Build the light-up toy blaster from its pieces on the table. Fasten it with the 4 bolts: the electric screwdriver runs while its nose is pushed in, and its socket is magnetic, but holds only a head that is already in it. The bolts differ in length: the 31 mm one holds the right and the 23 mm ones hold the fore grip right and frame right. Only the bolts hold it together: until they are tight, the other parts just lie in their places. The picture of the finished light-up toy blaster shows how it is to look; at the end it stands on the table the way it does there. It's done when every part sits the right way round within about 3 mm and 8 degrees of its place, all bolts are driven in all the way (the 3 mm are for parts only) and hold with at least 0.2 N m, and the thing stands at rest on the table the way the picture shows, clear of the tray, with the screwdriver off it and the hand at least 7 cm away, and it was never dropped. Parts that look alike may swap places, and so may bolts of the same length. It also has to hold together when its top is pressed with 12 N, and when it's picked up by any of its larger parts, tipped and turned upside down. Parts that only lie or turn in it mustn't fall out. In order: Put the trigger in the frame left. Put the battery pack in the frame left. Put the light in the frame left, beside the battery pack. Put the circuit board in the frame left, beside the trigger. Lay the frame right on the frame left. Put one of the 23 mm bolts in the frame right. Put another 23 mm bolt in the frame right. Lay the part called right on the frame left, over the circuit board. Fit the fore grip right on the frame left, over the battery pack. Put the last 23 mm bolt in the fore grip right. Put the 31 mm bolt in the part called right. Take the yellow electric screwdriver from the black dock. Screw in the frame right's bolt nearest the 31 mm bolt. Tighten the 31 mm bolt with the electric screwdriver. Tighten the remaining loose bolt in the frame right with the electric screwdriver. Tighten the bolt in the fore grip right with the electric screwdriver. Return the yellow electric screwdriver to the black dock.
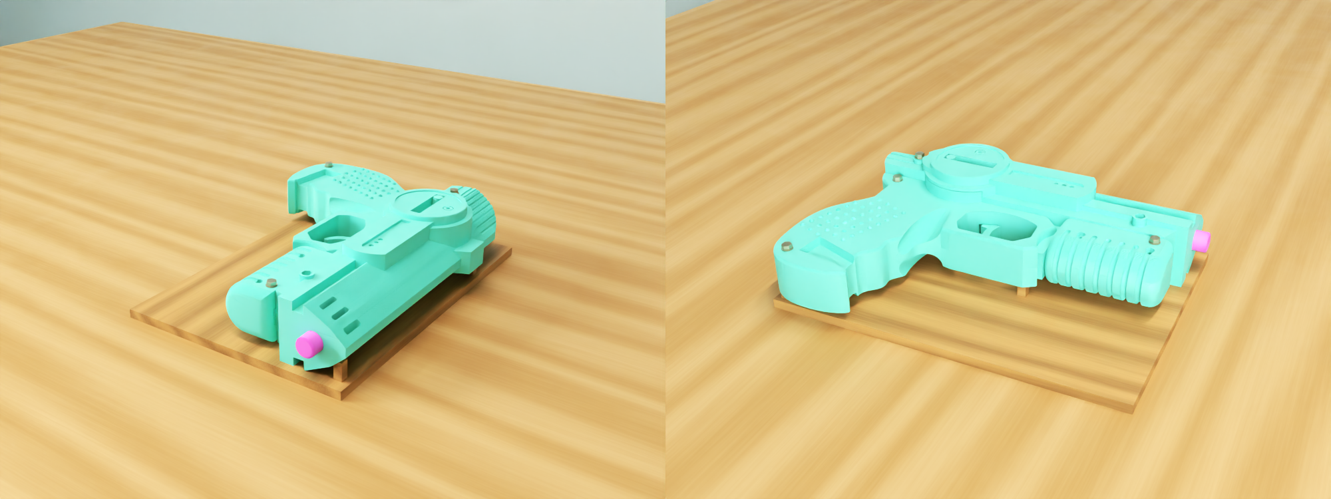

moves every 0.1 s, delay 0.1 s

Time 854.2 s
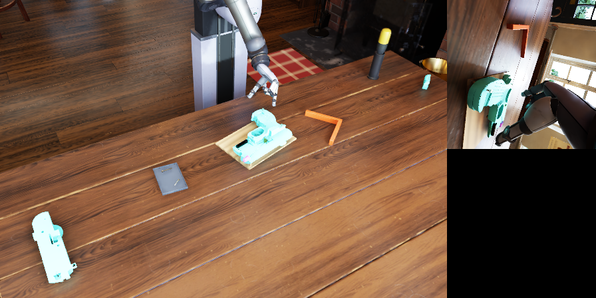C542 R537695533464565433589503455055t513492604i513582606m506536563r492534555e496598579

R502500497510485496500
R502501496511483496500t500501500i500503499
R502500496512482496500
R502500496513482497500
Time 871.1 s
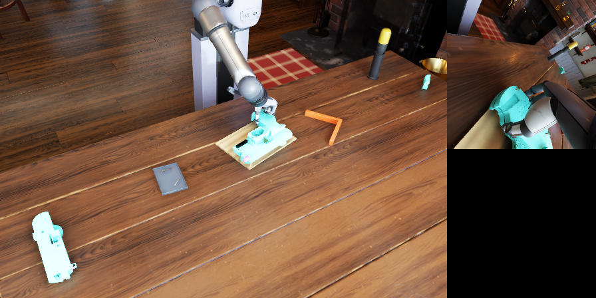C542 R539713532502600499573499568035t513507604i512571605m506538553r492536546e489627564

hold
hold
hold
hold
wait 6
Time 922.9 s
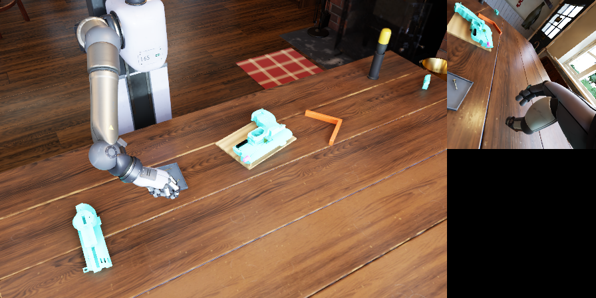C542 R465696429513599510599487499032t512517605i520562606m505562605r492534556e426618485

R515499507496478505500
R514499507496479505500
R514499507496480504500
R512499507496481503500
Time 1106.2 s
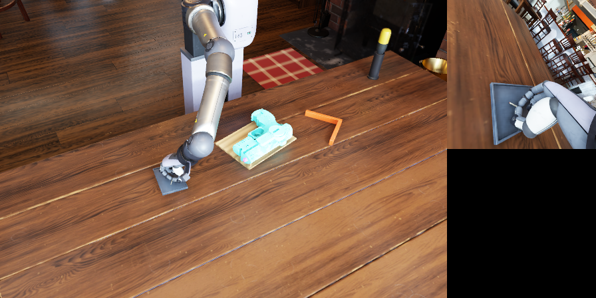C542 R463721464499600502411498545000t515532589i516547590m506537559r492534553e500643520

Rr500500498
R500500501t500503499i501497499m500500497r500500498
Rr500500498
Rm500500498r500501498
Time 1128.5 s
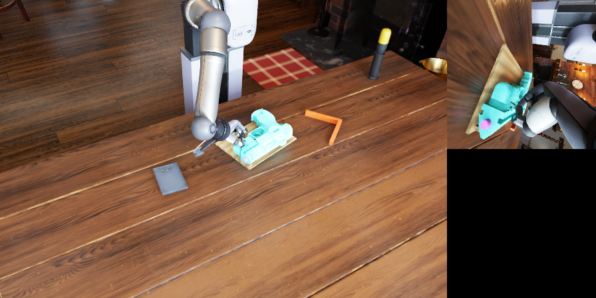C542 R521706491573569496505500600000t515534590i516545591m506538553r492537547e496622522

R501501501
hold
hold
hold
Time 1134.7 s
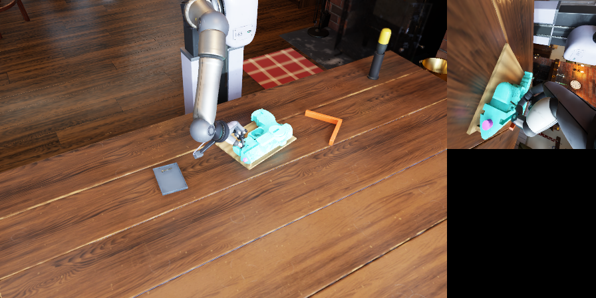C542 R521707490575566496505500600000t515534590i516545591m506538553r492537547e495623521

R498500501499500492500
R498499501499500491500
R499499501499500493500
hold
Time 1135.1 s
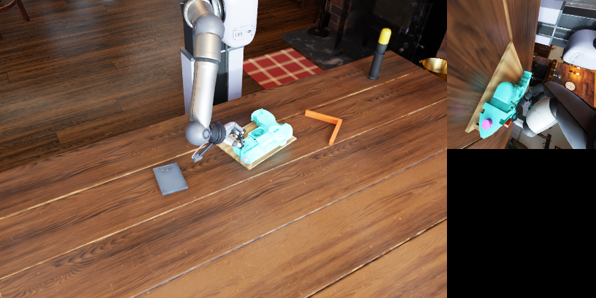C542 R521707490581558496505501600000t515534590i516545591m506538553r492537547e492625520

hold
hold
hold
hold
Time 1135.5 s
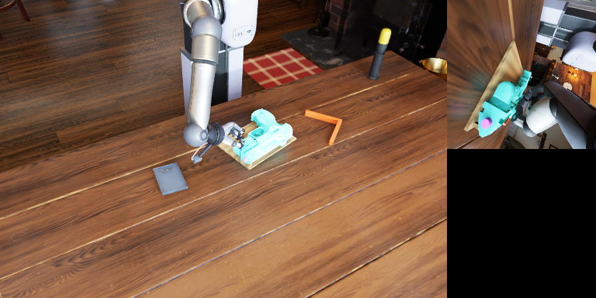C542 R521706490583555495505501600000t515534590i516545591m506538553r492537547e491626520

hold
hold
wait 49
R500499501500500499500
R499499501500500496500
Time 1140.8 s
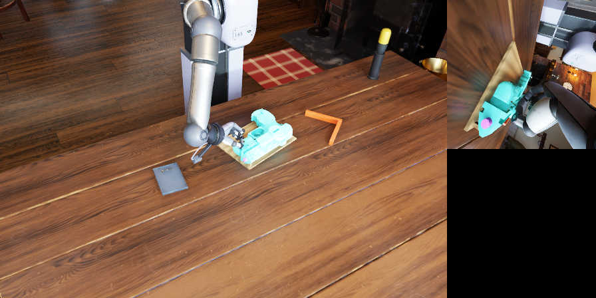C542 R520706490583555495505501600000t515534590i516545591m506538553r492537547e491626520

R499499501500500494500
R498500501500500493500
R499500502499500493500
R499500501499500493500
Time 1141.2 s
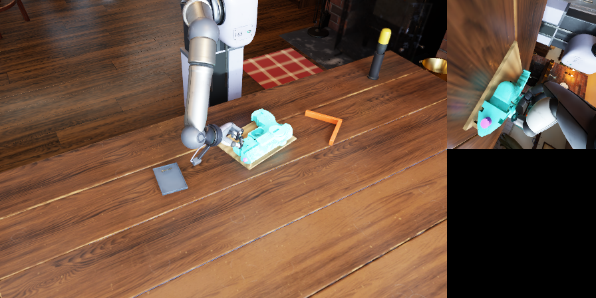C542 R520706491587549496505501600000t515534590i516545591m506538553r492537547e489627519

R499499501499500493500
R499500501499500493500
R499500501500500494500
hold
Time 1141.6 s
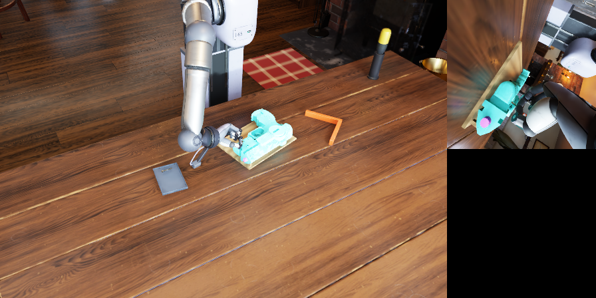C542 R520706491591541495505501600000t515534590i516545591m506538553r492537547e486629518

hold
hold
hold
hold
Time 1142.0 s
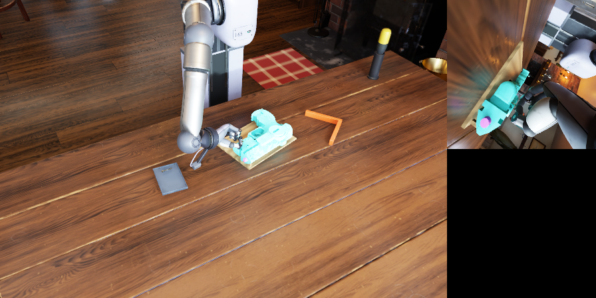C542 R520706491592539495505501600000t515534590i516545591m506538553r492537547e485631518

hold
hold
hold
hold
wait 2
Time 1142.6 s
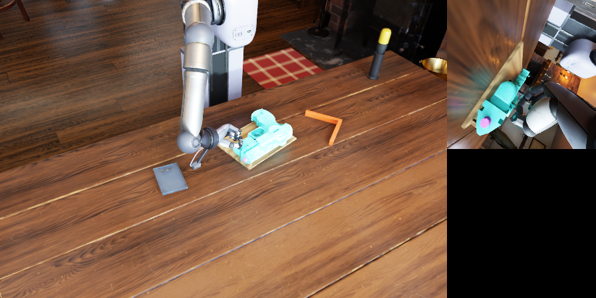C542 R520706491592539495505501600000t515534590i516545591m506538553r492537547e485631518

Rt501504498
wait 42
R500500501499500498500
R500500501499500496500
R499500501499500495500
R499501502500500494500
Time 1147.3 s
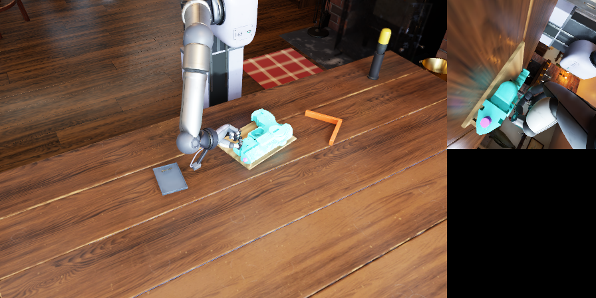C542 R520706490593537495505501600000t515534590i516545591m506538553r492537547e485631518

R499501502500500495500
R500501502500500496500
R500501501499500497500
hold
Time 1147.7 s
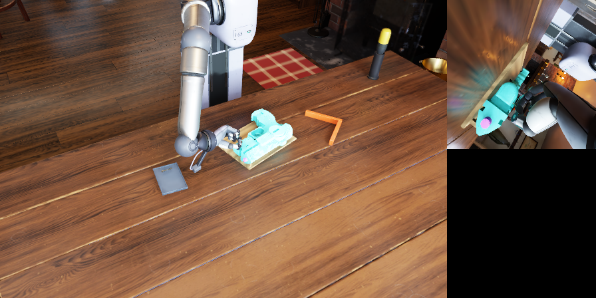C542 R519707491595531495505501600000t515534590i516545591m506538553r492537547e483634518

R500501501
R501501501
hold
hold
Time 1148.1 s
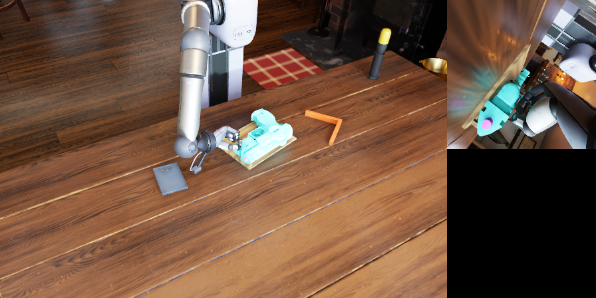C542 R519707491595530495505502600000t515534590i516545591m506538553r492537547e483635517

hold
hold
hold
hold
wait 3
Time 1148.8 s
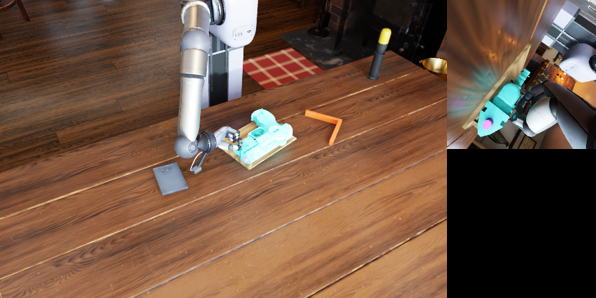C542 R520707491595530495505502600000t515534590i516545591m506538553r492537547e483635517

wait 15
Ri500497499
hold
hold
hold
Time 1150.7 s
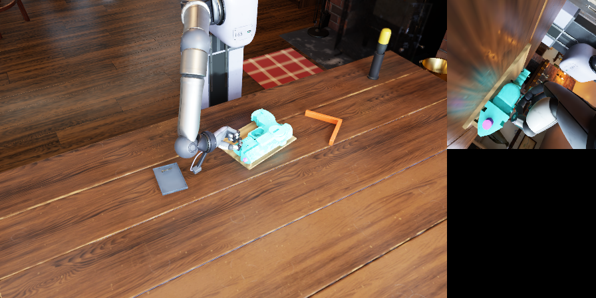C542 R519707491595530495505502600000t515534590i516545591m506538553r492537547e483635517

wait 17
Rt500504497
hold
hold
hold
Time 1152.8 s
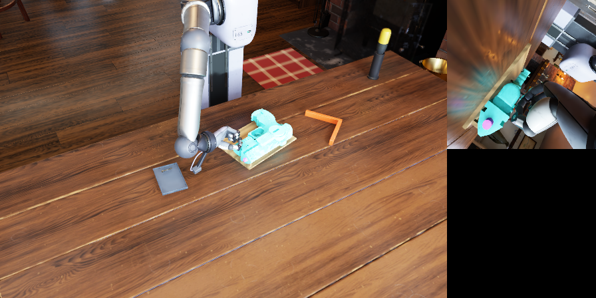C542 R520707491595530495505502600000t515534590i516545591m506538553r492537547e483635517

hold
hold
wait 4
Rt500502499i500498499
Rt500501500i500499500
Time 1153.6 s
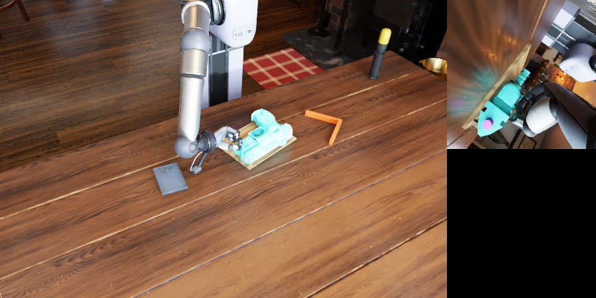C542 R520707491595530495505502600000t515534590i516545591m506538553r492537547e483635517

Rt500499500i500501500
Rt500497500i500503500
Rt500495500i500505500
Rt500495500i499506500m500499503r500499503
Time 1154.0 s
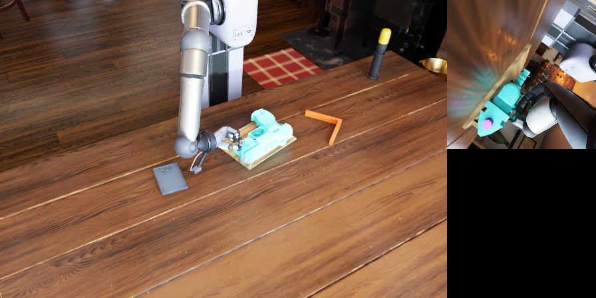C542 R520707491595530495505502600000t515532590i516547591m506538553r492537547e483635517

Rm500500505r500498505
Rm500500505r500498506
Rt500498500m500500505
Rm500500504r500499503
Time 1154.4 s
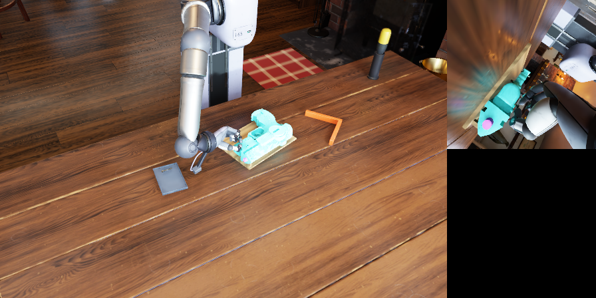C542 R520707491595530495505502600004t515528590i515552591m506537558r492534553e483635517

Rm500500503
hold
Rr500500501
Rm500500501
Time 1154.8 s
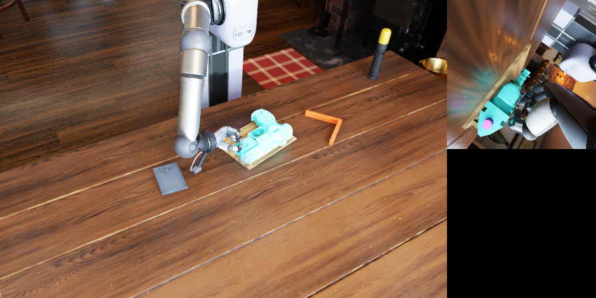C542 R520707491595530495505502600005t515527590i515552591m506537561r492534555e483635517

hold
hold
hold
hold
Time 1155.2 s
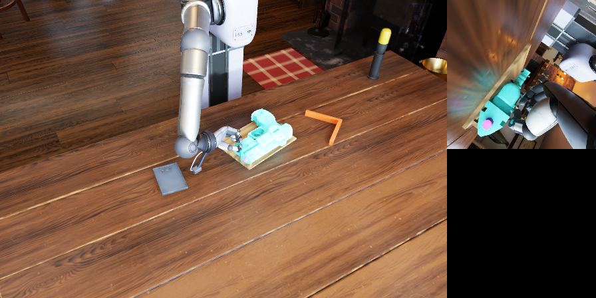C542 R520707491595530495505502600005t515527590i515552591m506537562r492534556e483635517

hold
hold
hold
R500497501
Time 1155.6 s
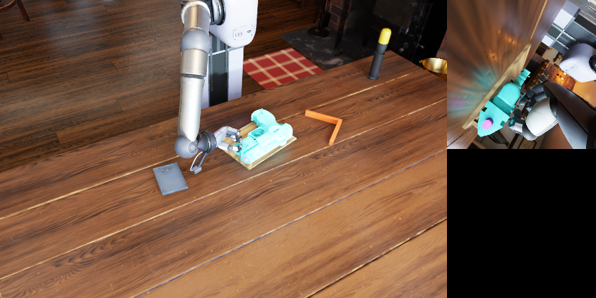C542 R520707491595530495505502600005t515527590i515552591m506537562r492534556e483635517

R501494501
R501491501500500501500
R502489502500500503500
R503489502501500506500
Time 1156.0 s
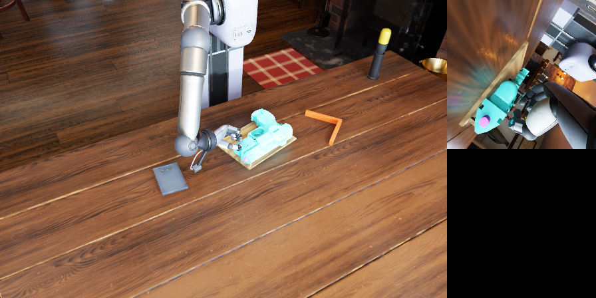C542 R520705491595531495505501600005t515527590i515552591m506537562r492534556e483633518

R504488502501500509500
R505487502501500512500
R506485502501500514500
R506484503501500516500
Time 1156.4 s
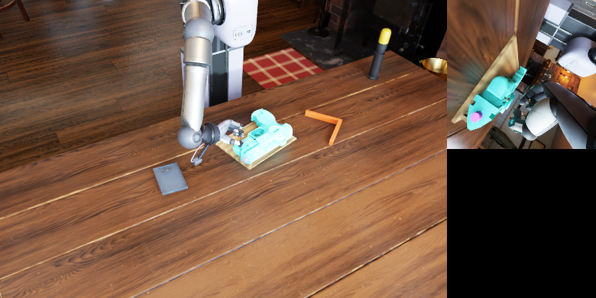C542 R521702491591541495505501600005t515527590i515552591m506537562r492534556e485627519

R506484503501500517500
R505486503501500516500e521479510
R504488502501500513500
R504491501501500510500
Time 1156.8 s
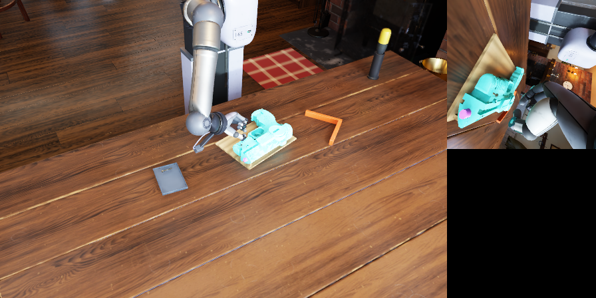C542 R522698492581559496505501600005t515527590i515552591m506537562r492534556e492618522

R504492501500499507500
R503495501500499505500
hold
hold
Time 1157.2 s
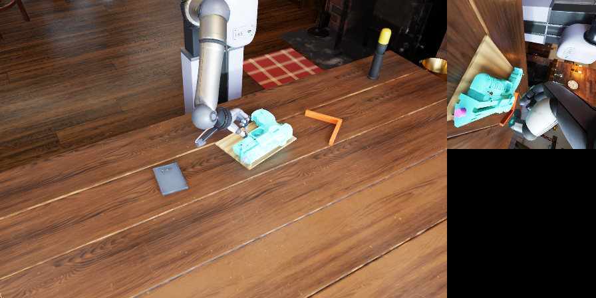C542 R523696492576565497504500600005t515527590i515552591m506537562r492534556e496614524

hold
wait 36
R499500502499499500500t500501500i500499500
R496503503497496498500t500504499i501496498m500500498r500500498
R492506506495492497500t500507498i501493497m500500497
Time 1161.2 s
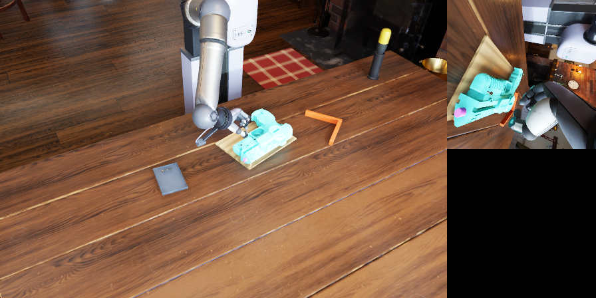C542 R523696492575566497504501600005t515527590i515552591m506537562r492534556e496614524

R489508508493488495500t500507497i501493497r500500497
R488507509491485494500t499498501i499503502m499500502r500500501
R487506509489484493500m499500502r500500502
R487503510489483492500
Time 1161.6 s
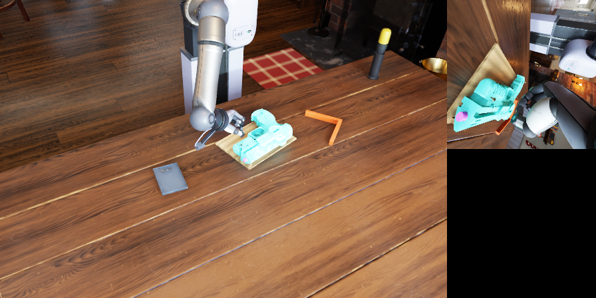C542 R519698494579561502491509599000t515533588i516546589m505537560r492534553e495615523

R487501510489483492500t500498501m500500501
R488498509489482491500
R489496508488483491500
R490495507488483491500
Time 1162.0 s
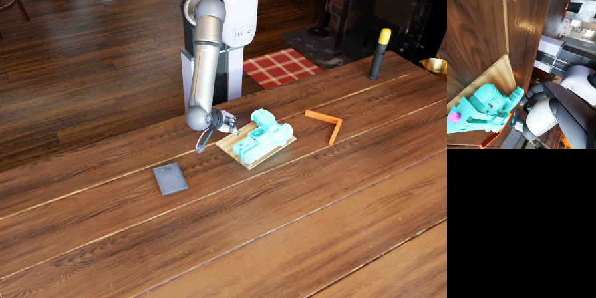C542 R515699497584554511473524593003t514528590i515551592m505537562r492534555e493614523

R490495506488483491500
R491495505489483491500
R492496505489483491500
R493496505488484491500
